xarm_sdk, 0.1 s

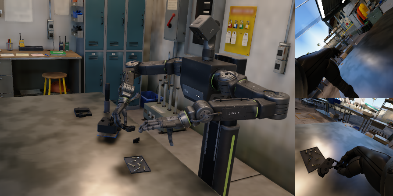R 500 -56 139, -15 38 -91, 94 34 -2, 12, tips 12 26 105, 20 50 105, 5 50 105, -8 36 47, -18 35 42. L 543 371 257, 39 -16 -90, -84 34 -43, 81, tips 12 28 93, 18 -106 93, 3 -106 95, -10 -106 92, -25 -102 73. Base. Camera 1024 1227 699, -44 -85 -28, -90 44 6
right.set_servo_cartesian([500.0, -55.9, 139.3, -179.0, -23.9, 109.3])
right.set_gripper_position(122)
right.move_thumb(12.5, 26.0, 104.7)
right.move_index(20.1, 50.5, 105.2)
right.move_middle(5.5, 49.8, 104.6)
right.move_ring(-8.3, 35.8, 46.9)
right.move_little(-18.0, 34.7, 42.5)
left.set_servo_cartesian([543.0, 371.5, 257.5, -154.8, -0.2, -111.9])
left.set_gripper_position(850)
left.move_thumb(12.2, 27.5, 92.9)
left.move_index(17.8, -106.1, 93.2)
left.move_middle(3.3, -106.3, 94.8)
left.move_ring(-10.4, -106.5, 91.8)
left.move_little(-24.8, -102.3, 73.5)
base.move(0.0, 0.0, 0.0)

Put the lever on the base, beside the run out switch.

right.set_servo_cartesian([503.6, -122.0, 145.4, -179.2, -24.3, 120.2])
right.set_gripper_position(0)
right.move_thumb(12.8, 40.9, 99.8)
right.move_index(19.0, 45.0, 103.3)
right.move_middle(4.9, 41.8, 100.8)
right.move_ring(-8.4, 35.8, 46.8)
right.move_little(-17.4, 33.9, 43.2)
left.set_servo_cartesian([542.9, 371.5, 257.4, -154.8, -0.1, -111.9])
left.move_thumb(12.1, 27.7, 92.8)
left.move_index(17.7, -105.7, 93.8)
left.move_middle(2.9, -106.9, 94.3)
left.move_ring(-10.4, -106.6, 91.7)
left.move_little(-24.5, -102.8, 73.2)
base.move(0.0, -0.1, 0.0)
